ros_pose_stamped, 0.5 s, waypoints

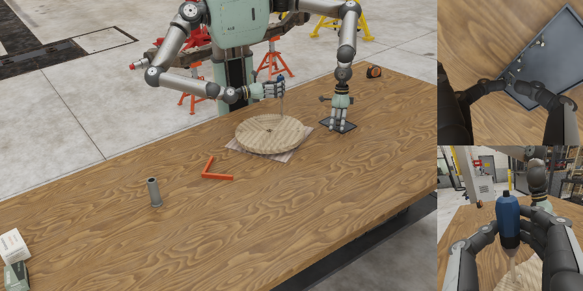R 460 58 969, 3 100 -1, 100 -3 2, 25, tips 0 -23 145, 23 20 147, 0 19 146, -23 19 146. L 609 273 787, 17 -14 -98, -79 58 -22, 9, tips 0 14 129, 23 -99 133, 0 -13 131, -23 -100 132. Base. Camera 2112 -591 1801, -83 17 -53, 27 96 -11
right_pose: {position: {x: 0.4599, y: 0.0578, z: 0.9690}, orientation: {x: -0.505, y: -0.498, z: -0.511, w: 0.486}}
right_gripper: {position: 0.0247}
right_thumb: {thumb_x: 0.0000, thumb_y: -0.0232, thumb_z: 0.1448}
right_index: {index_x: 0.0230, index_y: 0.0195, index_z: 0.1466}
right_middle: {middle_x: 0.0000, middle_y: 0.0192, middle_z: 0.1459}
right_ring: {ring_x: -0.0230, ring_y: 0.0189, ring_z: 0.1457}
left_pose: {position: {x: 0.6091, y: 0.2725, z: 0.7871}, orientation: {x: -0.449, y: 0.886, z: -0.101, w: 0.045}}
left_gripper: {position: 0.0094}
left_thumb: {thumb_x: 0.0000, thumb_y: 0.0144, thumb_z: 0.1288}
left_index: {index_x: 0.0230, index_y: -0.0986, index_z: 0.1327}
left_middle: {middle_x: 0.0000, middle_y: -0.0127, middle_z: 0.1307}
left_ring: {ring_x: -0.0230, ring_y: -0.0996, ring_z: 0.1319}
base: {forward: 0.0000, left: 0.0000, turn_left: 0.000}

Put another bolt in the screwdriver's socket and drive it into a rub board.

right_pose: {position: {x: 0.4607, y: 0.0574, z: 0.9747}, orientation: {x: -0.507, y: -0.498, z: -0.509, w: 0.485}}
right_gripper: {position: 0.0101}
right_thumb: {thumb_x: 0.0000, thumb_y: 0.0071, thumb_z: 0.1317}
right_index: {index_x: 0.0230, index_y: 0.0016, index_z: 0.1404}
right_middle: {middle_x: 0.0000, middle_y: 0.0012, middle_z: 0.1389}
right_ring: {ring_x: -0.0230, ring_y: -0.0007, ring_z: 0.1373}
left_pose: {position: {x: 0.6093, y: 0.2726, z: 0.7870}, orientation: {x: -0.449, y: 0.886, z: -0.101, w: 0.045}}
left_gripper: {position: 0.0096}
left_thumb: {thumb_x: 0.0000, thumb_y: 0.0147, thumb_z: 0.1289}
left_index: {index_x: 0.0230, index_y: -0.1026, index_z: 0.1288}
left_middle: {middle_x: 0.0000, middle_y: -0.0128, middle_z: 0.1306}
left_ring: {ring_x: -0.0230, ring_y: -0.1028, ring_z: 0.1286}
base: {forward: 0.0001, left: -0.0001, turn_left: 0.000}
